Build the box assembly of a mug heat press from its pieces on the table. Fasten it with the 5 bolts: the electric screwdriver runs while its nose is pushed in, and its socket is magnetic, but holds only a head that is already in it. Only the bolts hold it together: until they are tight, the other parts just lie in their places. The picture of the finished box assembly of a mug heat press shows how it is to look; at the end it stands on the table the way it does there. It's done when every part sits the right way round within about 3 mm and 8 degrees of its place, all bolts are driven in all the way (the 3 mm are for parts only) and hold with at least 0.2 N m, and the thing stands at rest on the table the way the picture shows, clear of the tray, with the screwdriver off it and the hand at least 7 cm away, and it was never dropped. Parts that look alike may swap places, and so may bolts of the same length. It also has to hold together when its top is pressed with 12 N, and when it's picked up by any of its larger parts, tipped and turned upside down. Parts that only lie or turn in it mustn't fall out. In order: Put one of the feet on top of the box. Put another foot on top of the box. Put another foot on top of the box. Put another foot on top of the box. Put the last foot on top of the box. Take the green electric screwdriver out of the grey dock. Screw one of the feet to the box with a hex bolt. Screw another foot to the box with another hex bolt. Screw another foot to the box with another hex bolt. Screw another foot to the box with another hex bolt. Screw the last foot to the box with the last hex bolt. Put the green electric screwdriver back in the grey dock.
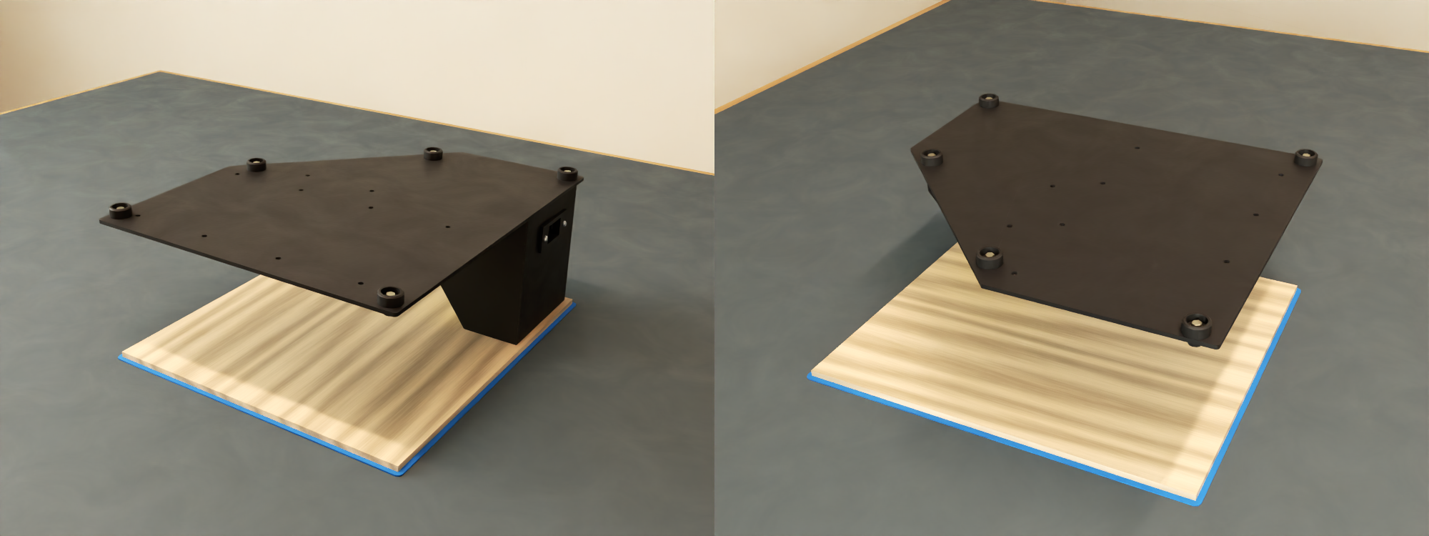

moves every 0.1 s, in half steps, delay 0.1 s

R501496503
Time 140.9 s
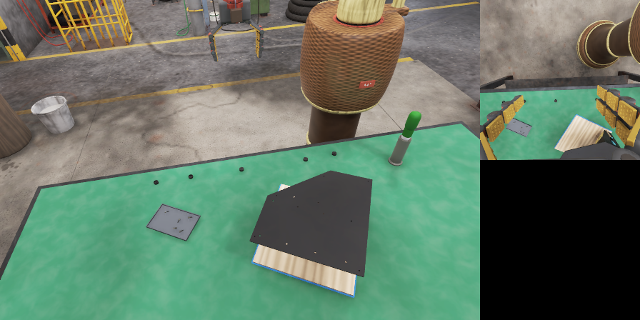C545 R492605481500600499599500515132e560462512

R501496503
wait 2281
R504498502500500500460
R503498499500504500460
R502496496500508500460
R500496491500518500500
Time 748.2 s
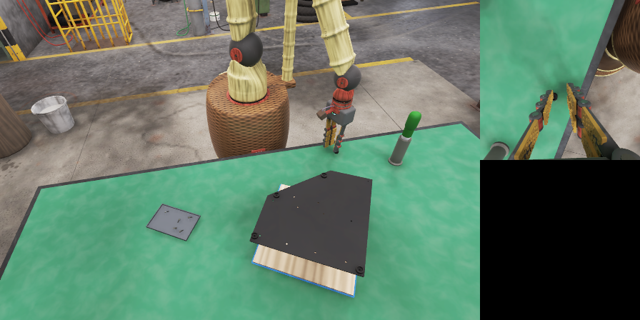C545 R580684453500600501453500588028e535527487

R517506493
R510510494
R501514498
R500512500
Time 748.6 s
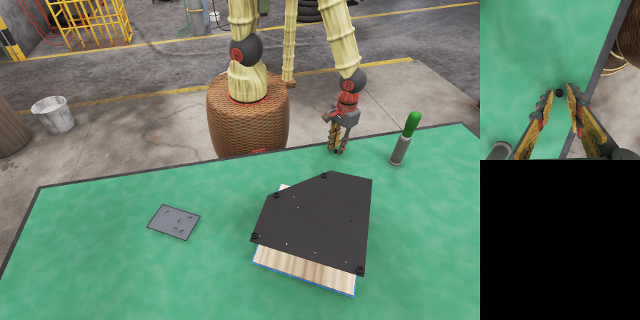C545 R583686451500600501453499588028e538529485

hold
hold
hold
R497496501498500499484
hold
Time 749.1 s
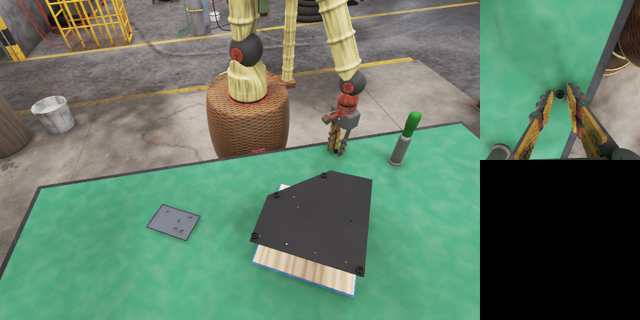C545 R583687451500600501453500588028e539529484

hold
hold
R499498502
hold
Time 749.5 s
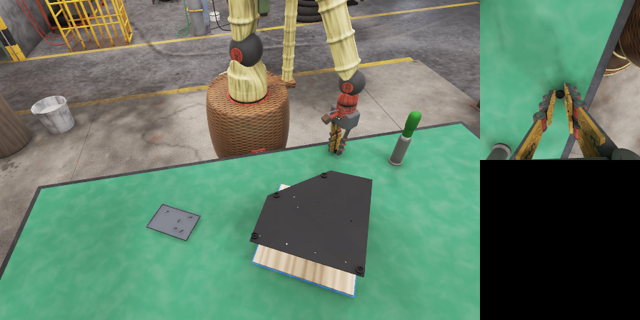C545 R583687451500600500453500588016e538529484

hold
R499498502501500498495
hold
hold
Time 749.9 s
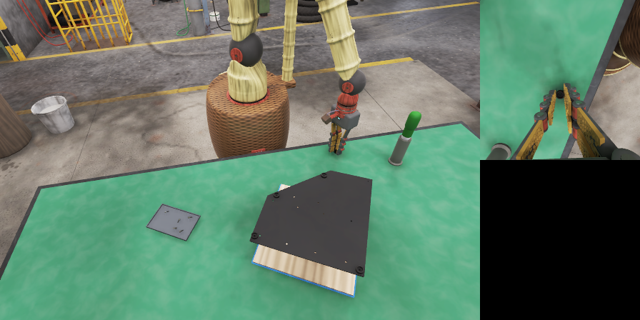C545 R583687451501600500453500588016e538529484

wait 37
R497494501
R497486501
R498472492
R500460479
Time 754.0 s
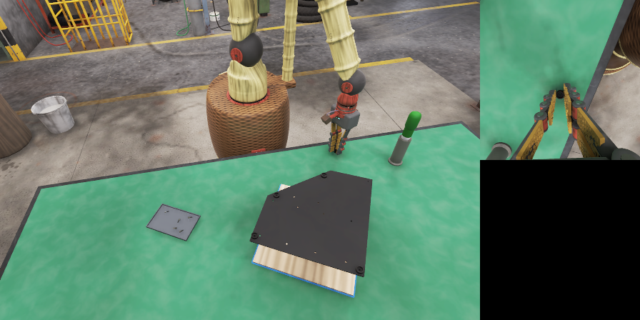C545 R583686451501600500453500588016e537528485

R501448457
R499442438
R499438422501500503500
R497442414
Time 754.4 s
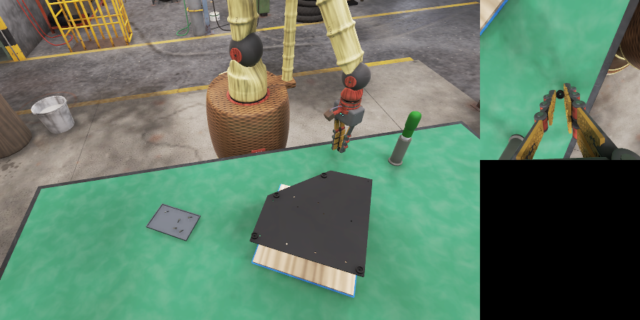C545 R583676441501600501453500588016e533524483

R501442407
R503440406
R503438406
R503438406
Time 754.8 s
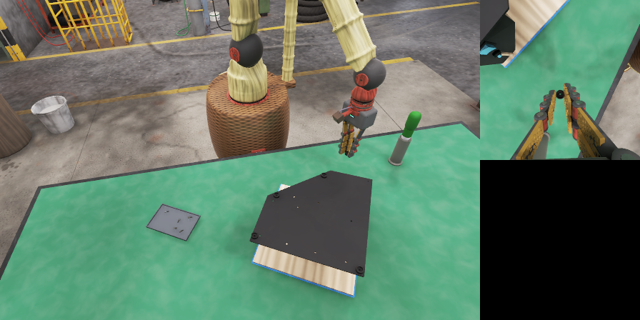C545 R584664422500600501453499588016e531523478

R502440403
R501442402
R499454402
R498472403
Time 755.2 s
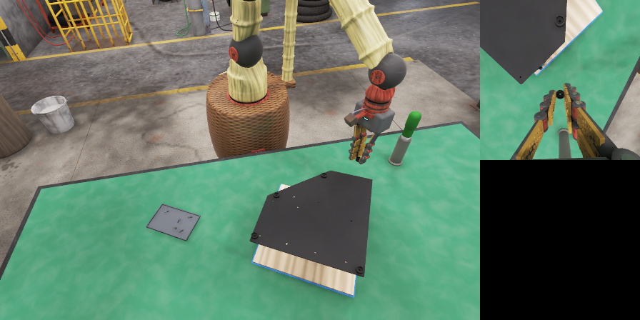C545 R584653402500600501453499588016e532524470

R498496419
R499512440
R500516466498500499500
R500512487
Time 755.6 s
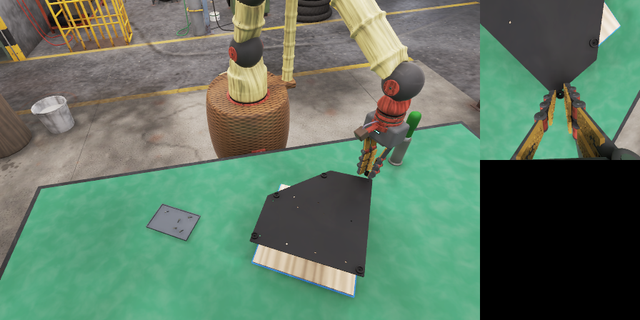C545 R584653387500600501453499588016e534529461

R498506499
hold
hold
hold
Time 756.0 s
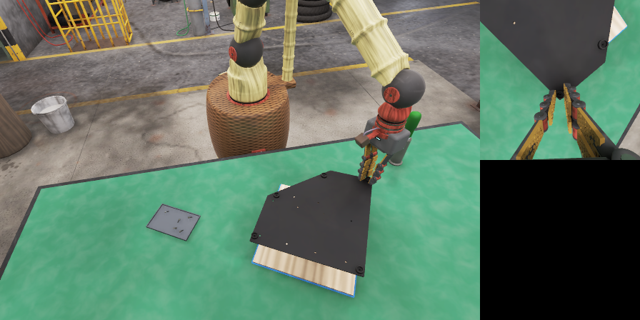C545 R585655386500600501453499588016e535530460

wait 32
R499498502
R499502502
R499504502
R499504502500500500515
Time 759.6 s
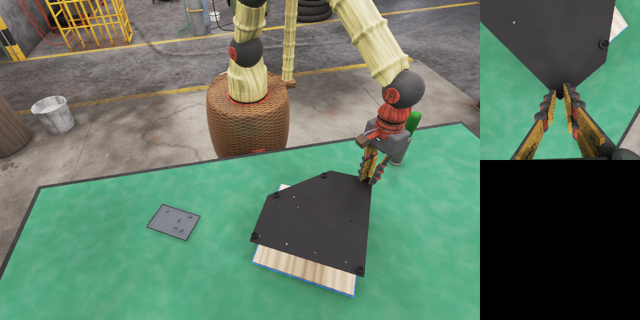C545 R585656386500600501453499588016e535530460

R499502502500500500510
hold
hold
hold
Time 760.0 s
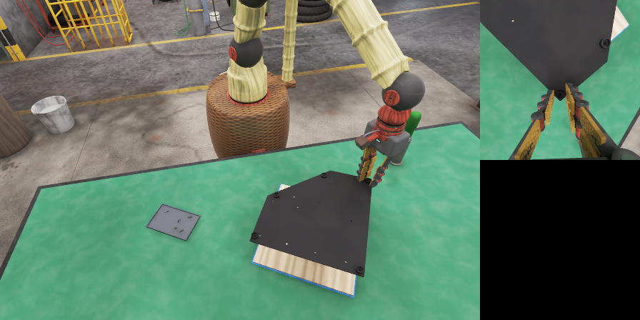C545 R585656386500600501453499588031e535531460

hold
hold
hold
hold
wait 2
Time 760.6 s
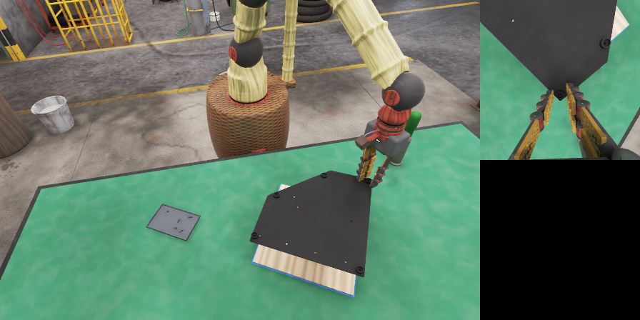C545 R585656386500600501453499588026e535531460

hold
hold
hold
hold
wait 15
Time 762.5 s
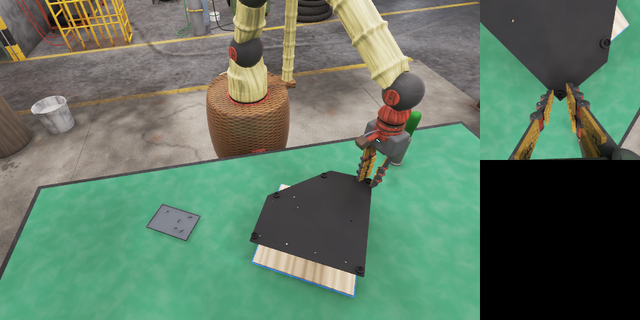C545 R585656386500600501453499588026e535531460

hold
hold
hold
hold
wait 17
